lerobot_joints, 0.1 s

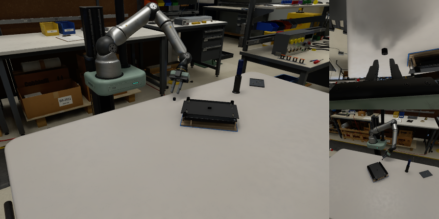R joints -103 59 -48 114 4 47 119, 319 278 50, 36 -62 -70, 87 50 0, 27. Torso joints 496. Base. Camera 1297 -514 576, -72 53 -46, 59 81 1
{"j1.pos": -102.9, "j2.pos": 59.2, "j3.pos": -48.4, "j4.pos": 113.9, "j5.pos": 4.3, "j6.pos": 46.9, "j7.pos": 118.7, "grip.pos": 24, "t1.pos": 496.2, "forward.pos": 0.0, "left.pos": 0.0, "turn_left.pos": 0.0}

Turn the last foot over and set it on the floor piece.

{"j1.pos": -102.1, "j2.pos": 60.1, "j3.pos": -47.9, "j4.pos": 113.7, "j5.pos": 4.7, "j6.pos": 46.0, "j7.pos": 118.7, "grip.pos": 24, "t1.pos": 496.1, "forward.pos": 0.0, "left.pos": 0.0, "turn_left.pos": 0.0}
